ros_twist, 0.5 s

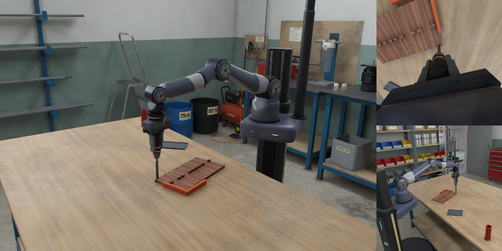R 674 -286 157, 0 -1 -100, 99 -16 0, 35. Base. Camera 1768 433 660, -85 -44 -30, -46 89 0

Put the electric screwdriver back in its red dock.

twist: {linear: {x: -0.042, y: 0.004, z: 0.006}, angular: {x: -0.04, y: -0.30, z: 0.01}}
gripper: {position: 0.001}
cmd_vel: {linear: {x: 0.000, y: 0.000}, angular: {z: 0.000}}
